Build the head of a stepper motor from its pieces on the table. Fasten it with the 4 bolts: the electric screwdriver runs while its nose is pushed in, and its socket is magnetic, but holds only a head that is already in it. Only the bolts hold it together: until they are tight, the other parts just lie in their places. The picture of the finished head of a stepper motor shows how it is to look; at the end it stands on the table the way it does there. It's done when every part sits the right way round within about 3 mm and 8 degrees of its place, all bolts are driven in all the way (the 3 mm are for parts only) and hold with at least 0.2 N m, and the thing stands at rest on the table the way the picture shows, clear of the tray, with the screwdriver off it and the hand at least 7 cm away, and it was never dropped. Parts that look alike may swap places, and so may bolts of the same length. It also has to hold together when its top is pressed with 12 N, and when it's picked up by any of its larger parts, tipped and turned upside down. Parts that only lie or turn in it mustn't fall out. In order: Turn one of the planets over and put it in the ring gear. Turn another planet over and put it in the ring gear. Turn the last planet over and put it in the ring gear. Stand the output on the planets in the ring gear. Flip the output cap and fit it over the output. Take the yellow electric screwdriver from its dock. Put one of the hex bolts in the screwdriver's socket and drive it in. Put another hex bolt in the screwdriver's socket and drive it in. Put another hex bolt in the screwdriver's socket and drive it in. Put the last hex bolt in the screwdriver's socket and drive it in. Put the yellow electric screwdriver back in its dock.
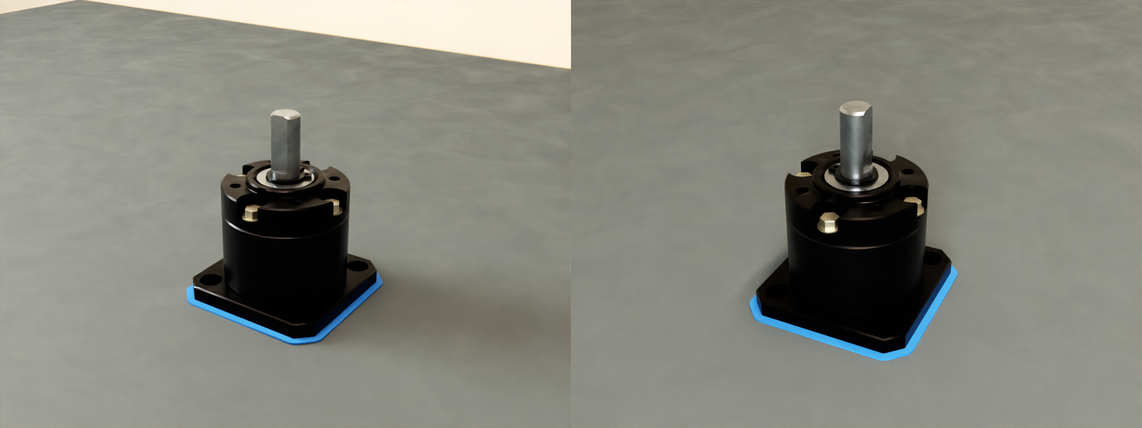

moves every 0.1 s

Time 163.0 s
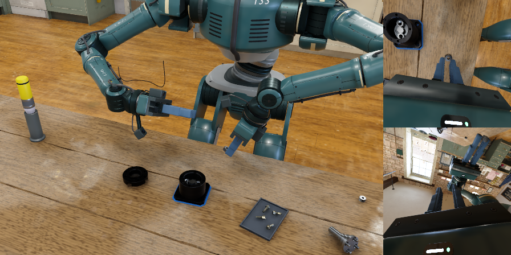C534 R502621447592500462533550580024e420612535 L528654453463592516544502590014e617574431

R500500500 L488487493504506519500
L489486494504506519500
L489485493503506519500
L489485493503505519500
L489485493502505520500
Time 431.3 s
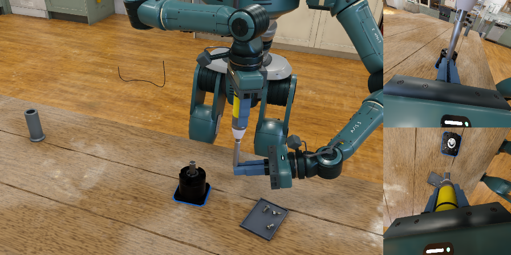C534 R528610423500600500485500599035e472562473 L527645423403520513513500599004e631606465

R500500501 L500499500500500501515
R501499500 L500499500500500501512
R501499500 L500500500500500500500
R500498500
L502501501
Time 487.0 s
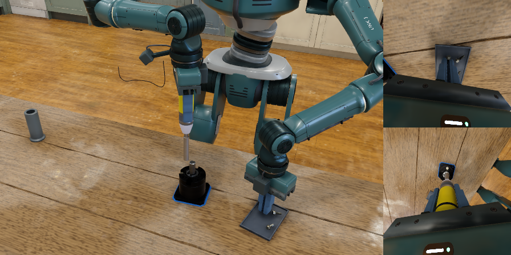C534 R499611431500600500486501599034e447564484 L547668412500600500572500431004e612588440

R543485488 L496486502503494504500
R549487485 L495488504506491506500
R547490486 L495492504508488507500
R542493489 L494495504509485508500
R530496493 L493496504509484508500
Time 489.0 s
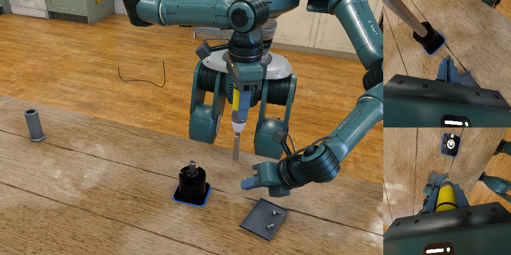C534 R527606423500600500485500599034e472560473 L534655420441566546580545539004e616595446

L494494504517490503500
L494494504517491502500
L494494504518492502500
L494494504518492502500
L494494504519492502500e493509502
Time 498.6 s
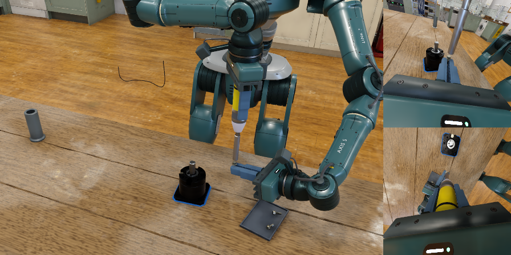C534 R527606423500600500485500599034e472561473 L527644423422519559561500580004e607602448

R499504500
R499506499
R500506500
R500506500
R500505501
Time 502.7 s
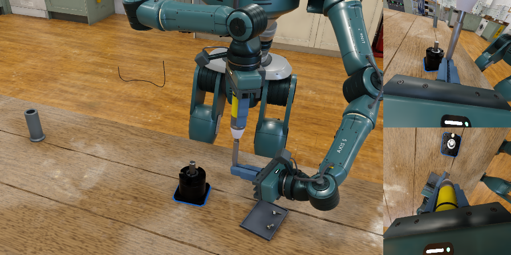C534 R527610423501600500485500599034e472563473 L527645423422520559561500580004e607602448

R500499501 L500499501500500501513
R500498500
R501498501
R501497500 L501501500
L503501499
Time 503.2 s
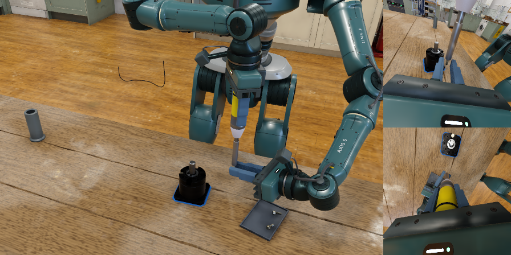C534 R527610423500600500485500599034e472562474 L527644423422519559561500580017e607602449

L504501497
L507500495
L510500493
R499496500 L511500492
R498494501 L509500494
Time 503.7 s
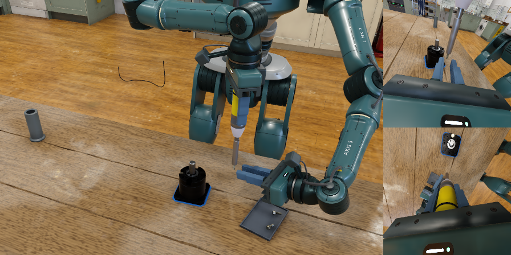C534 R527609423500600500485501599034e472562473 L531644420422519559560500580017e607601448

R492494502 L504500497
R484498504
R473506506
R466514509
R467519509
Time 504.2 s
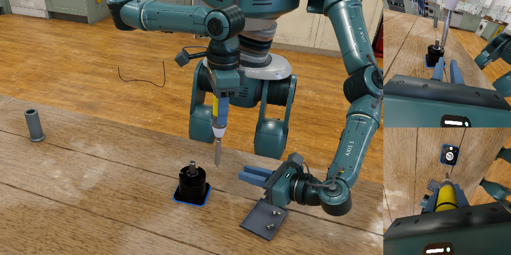C534 R515612426500600499485501599034e462564477 L532644420422519559561500580017e606600447

R473519507
R483517504
R492511502
R497506501
R499502500
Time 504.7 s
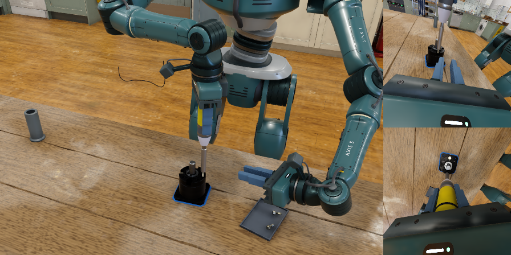C534 R509619428500600500485500599034e455568480 L532644420422519559561500580017e606600447

R500500500
hold
hold
hold
hold
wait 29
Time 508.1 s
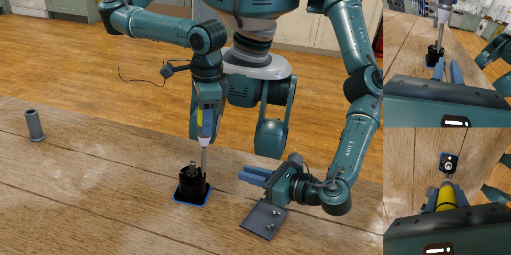C534 R509619428500600500485500599034e455568480 L532644420422519559561500580017e606600447

hold
hold
hold
hold
hold
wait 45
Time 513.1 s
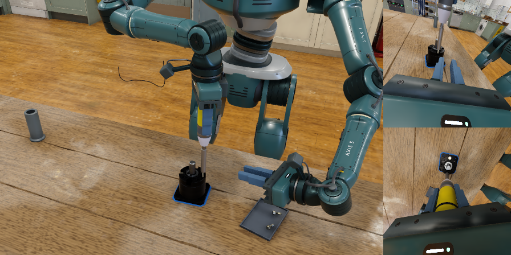C534 R509619428500600500485500599034e455568480 L532644420422519559561500580017e606600447

hold
hold
hold
hold
hold
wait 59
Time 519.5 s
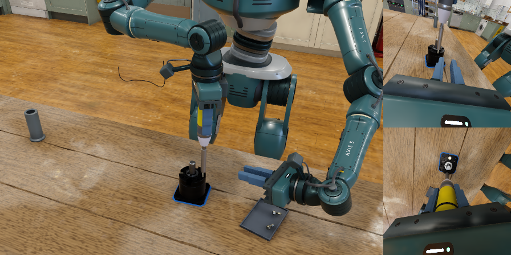C534 R509619428500600500485500599034e455568480 L532644420422519559561500580017e606600447

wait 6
R500500500
R500501500
R500503500
R501503500
R501503500
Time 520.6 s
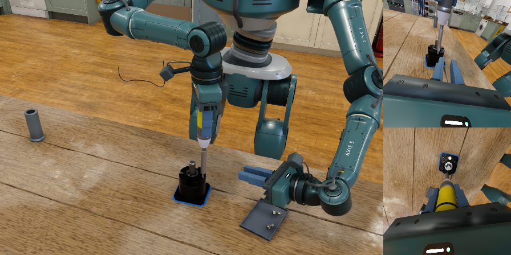C534 R509620427500600500485500599034e455568480 L532644420422519559561500580017e606600447

R501503501
R500503501
hold
R500500500
hold
hold
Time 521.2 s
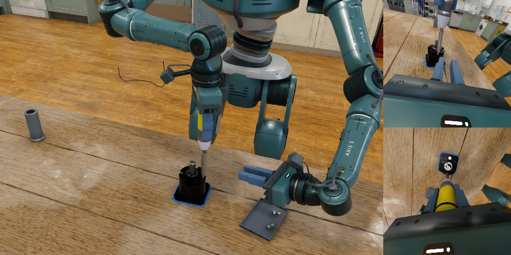C534 R509622428500600500485500599034e455569481 L532644420422519559561500580017e606600447

R500499500
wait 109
L500500500500500499493
R500500500 L501501500500500498500
R500501500 L503502499499500495500
R500502500 L504504499498499491500
R500503500 L506506498497498487500
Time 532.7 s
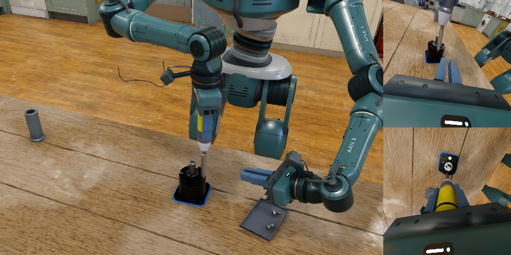C534 R509622428500600500486500599034e455570481 L533645419423526559560497580009e609599447

R500505500 L508507497497497484500
R500506500 L510508496496497481500
R500505500 L510509496495496480500
R500506500 L510509496495495481500
L510508495495495482500
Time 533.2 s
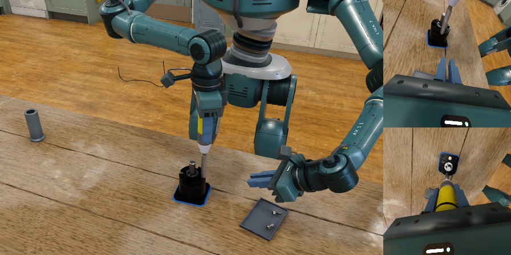C534 R509624428500600500485500599034e456570481 L538650417434556550550484585009e618594446

R500505500 L511508494495495481500
R499505500 L511508495495494481500
L511508495494493482500
R499505500 L511508495494493482500
L511507494494493483500
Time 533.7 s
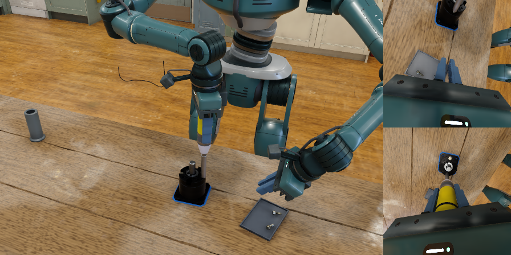C534 R509624427500600500485500599034e456570481 L544654415452580537533478592009e623587444

R500505500 L511507494493493483500
R500505500 L512507495493493483500
L512507495493492483500
L511506495492491483500
R499505500 L511506495492491484500
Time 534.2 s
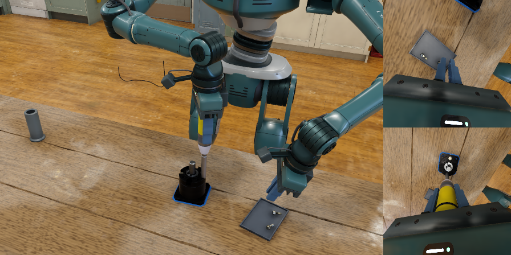C534 R509625427500600500485500599034e456570480 L549657413472594521516483597009e624583441

L512506494491491484500
R500505500 L512507495491492485500
L511507495491492486500
R500505500 L509510496493493488500
R499505500 L505512496495495492500
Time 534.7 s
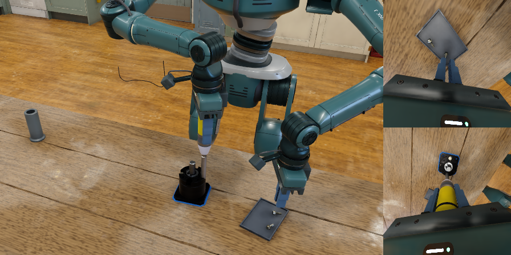C534 R509625428500600499485501599034e456571481 L555662410497600503497497600009e621581440

L503512498497498495500
L502510499498499498500
R500504500 L501506499
hold
R500505500
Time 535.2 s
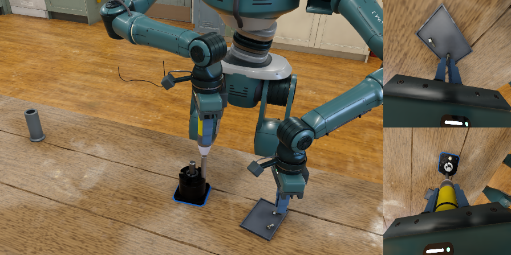C534 R509625428500600500485500599034e456571481 L556665410499600500496500600009e619583440

hold
hold
R499505500 L500501500
hold
hold
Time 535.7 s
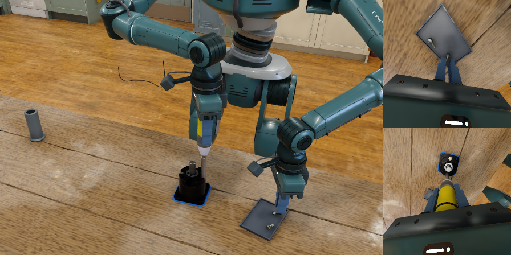C534 R509626427500600500485500599034e456571481 L556665410499600500496500600009e619583440

R500505500 L500500500
hold
hold
R500505500
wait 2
R500505501
hold
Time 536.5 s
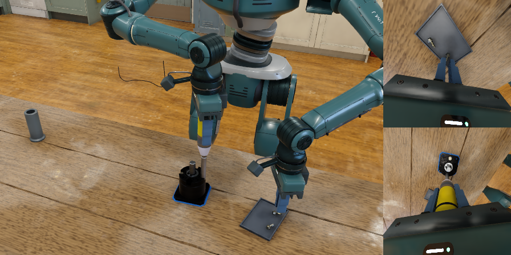C534 R509626428500600500485500599034e456571481 L556665410499600500496500600009e619583440

hold
R500505500
hold
hold
hold
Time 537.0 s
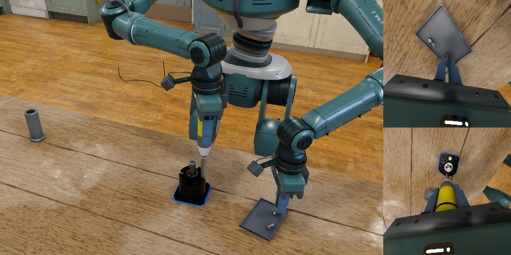C534 R509626428500600500485500599034e456571481 L556665410499600500496500600009e619583440

hold
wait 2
R500504500
R500503500
R500501500
R500498500
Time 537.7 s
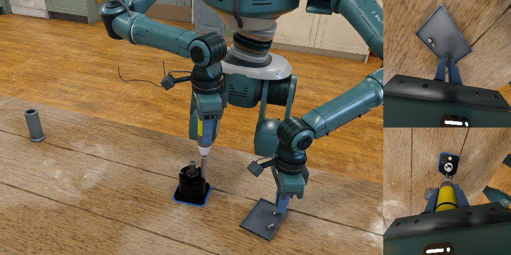C534 R509625427500600500485500599034e456571481 L556665410499600500496500600009e619583440

R500495500
R500492500
R500485500
R500480500
R500484500
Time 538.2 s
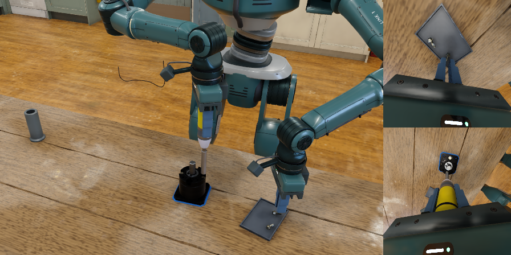C534 R509619427500600499485501599034e455568480 L556665410499600500496499600009e619583440

R500489500
R500494500
hold
hold
R500499500
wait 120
L500501500
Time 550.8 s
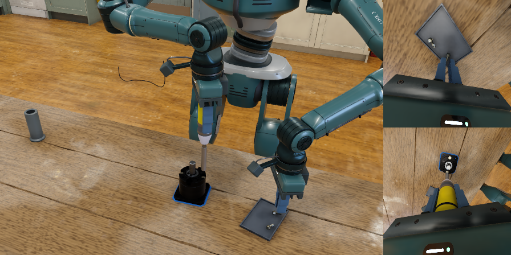C534 R509617427500600500485500599034e455567480 L556665410499600501496499600009e619583440

L500504500500499500500
L500506500
L499507500
L498505500
L496503500
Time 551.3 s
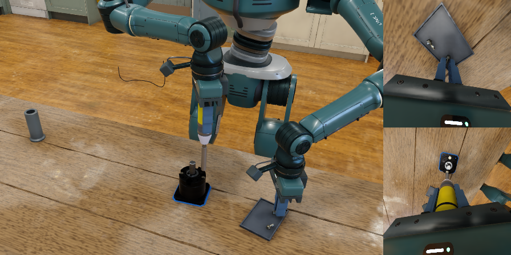C534 R509617427500600500485500599034e455567480 L555668410499600501495499600009e618584440

L495501500
L495500500
L496500500
L497501500
L499503500
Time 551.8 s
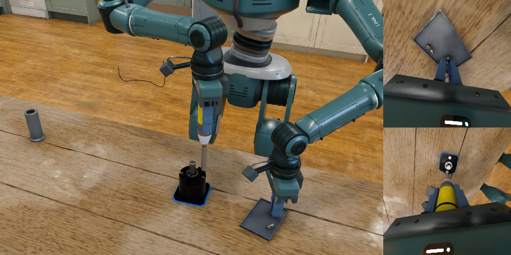C534 R509617427500600500485500599034e455567480 L553668410499600501495499600009e616585439

L500504500
L501504499
hold
L500501500
hold
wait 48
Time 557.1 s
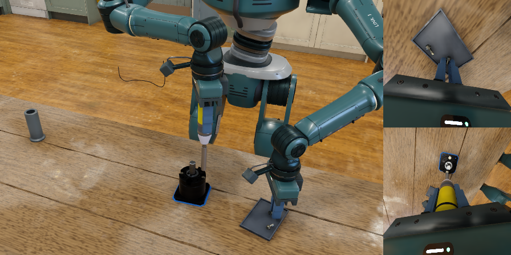C534 R509617427500600500485500599034e455567480 L553670409499600501495499600009e616585440

R501498500 L501500500500500500491
R505495500
R512490498
R522483495
R530478493
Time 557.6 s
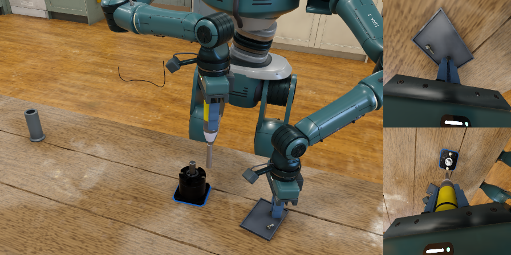C534 R513614427500600500485500599034e459565478 L553670409499600501495499600004e616585440

R533476492 L500497500
R530480493 L499493501
R522487495 L498488501501500502500
R514494497 L496485502501500505500
R507498498 L492485503501501510500
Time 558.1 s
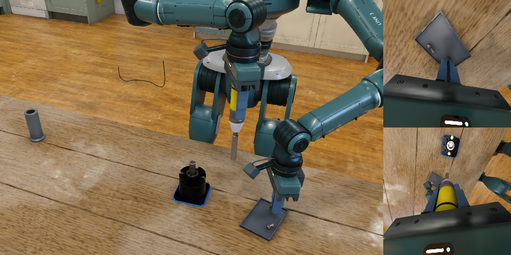C534 R527606423500600500485500599034e471560473 L553665410496600501495498600004e618584440

L489487504501502514500
L488490506502502517500
L487492507502502519500
L486494507502503520500
L486493506502503520500
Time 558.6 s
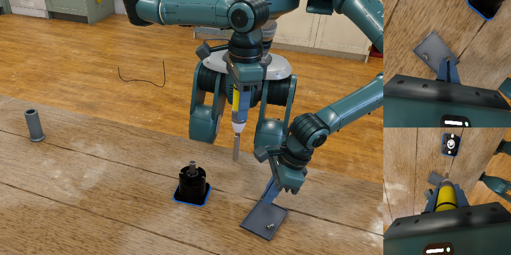C534 R527606423500600500485501599034e472560473 L546660413467594505500495600004e627584444

L486493507502502520500
L486492508501502520500
L486492508501502520500
L486492508501502521500
L487492508501502520500
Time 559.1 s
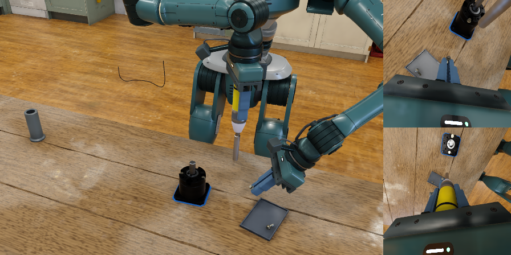C534 R527606423500600500485500599034e472560473 L539656417435576509506494600004e633588450

L487491507501502520500
L487491507500502520500
L487492507500501520500
L486491507500501521500
L487490506500501520500
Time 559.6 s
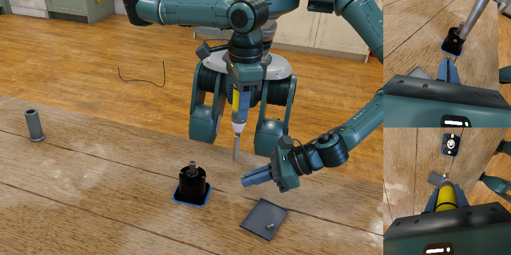C534 R527606423500600500485500599034e472560473 L532652420413548511511496599004e634597458

L488490507500501520500
L489489506500501518500
L491489505500501515500
L494488503500501511500
L497491502500500506500
